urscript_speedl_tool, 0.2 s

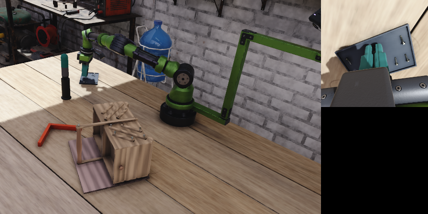R -343 679 1503, -9 100 2, 6 -1 100, 6. Camera 708, 6 49 87, 99 -12 0

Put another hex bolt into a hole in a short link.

speedl(in_tool([-0.012, -0.034, -0.003, -0.03, -0.12, 0.63]), a=5)
rq_move(254)
